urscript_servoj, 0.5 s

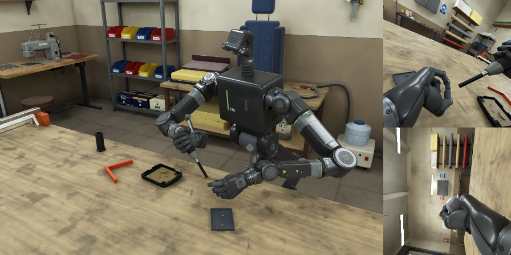R joints 68 12 -79 100 128 55 38, 551 132 274, 32 74 60, 95 -28 -16, 0, tips 36 65 101, 20 37 70, 5 35 70, -9 30 67, -21 29 65. L joints 12 58 -19 119 40 -20 85, 512 209 67, 35 -83 -42, -93 -34 -11, 0, tips 18 -40 106, 23 -50 108, 6 -45 63, -10 -43 56, -22 -42 51. Torso joints 185. Base. Camera 1239 922 734, -62 -69 -39, -74 67 -2
servoj([1.1788, 0.2082, -1.3753, 1.7440, 2.2419, 0.9657, 0.6545]) # right
rq_move(255) # right
set_thumb([0.036, 0.065, 0.101]) # right
set_index([0.020, 0.037, 0.070]) # right
set_middle([0.005, 0.035, 0.070]) # right
set_ring([-0.009, 0.030, 0.067]) # right
set_little([-0.021, 0.029, 0.065]) # right
servoj([0.2159, 1.0161, -0.3302, 2.0736, 0.6961, -0.3468, 1.4854]) # left
rq_move(255) # left
set_thumb([0.018, -0.040, 0.106]) # left
set_index([0.023, -0.050, 0.108]) # left
set_middle([0.006, -0.045, 0.063]) # left
set_ring([-0.010, -0.043, 0.056]) # left
set_little([-0.022, -0.042, 0.051]) # left
set_torso([0.185])
set_base([0.000, 0.000, 0.0000])

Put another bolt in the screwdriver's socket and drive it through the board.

servoj([1.2624, 0.4804, -1.3849, 1.9291, 2.4161, 0.8133, 0.5684]) # right
set_thumb([0.034, 0.071, 0.098]) # right
set_index([0.022, 0.045, 0.055]) # right
set_middle([0.005, 0.042, 0.056]) # right
set_ring([-0.010, 0.042, 0.049]) # right
set_little([-0.023, 0.041, 0.047]) # right
servoj([0.4305, 1.1220, -0.5358, 2.0768, 0.8376, -0.4317, 1.3487]) # left
set_thumb([0.020, -0.045, 0.103]) # left
set_index([0.021, -0.044, 0.104]) # left
set_middle([0.006, -0.044, 0.063]) # left
set_little([-0.021, -0.042, 0.052]) # left
set_base([0.000, 0.000, -0.0004])
